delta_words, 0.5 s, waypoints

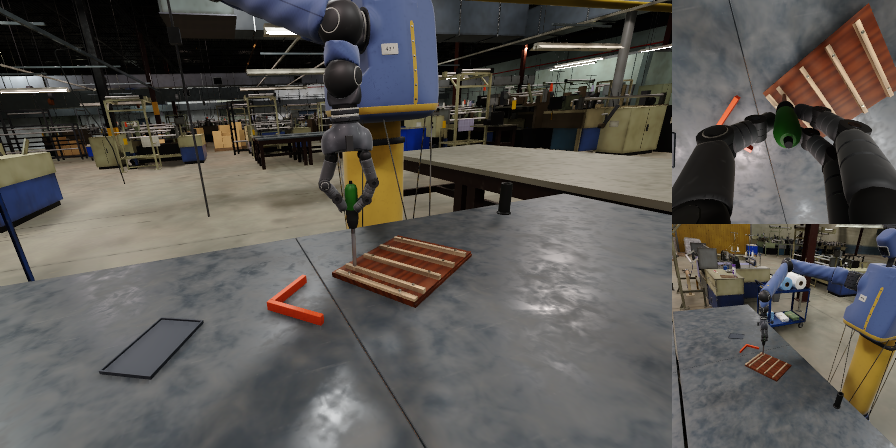R 24 186 715, 2 100 2, 99 -2 10, 15, tips 0 -20 176, 15 22 178, -15 14 177. Base. Camera 374, -2 31 95, 100 6 0

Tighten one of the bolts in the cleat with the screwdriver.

R up 2 tipaway 0 close 15t500523490i500476490m500487495 B500500500
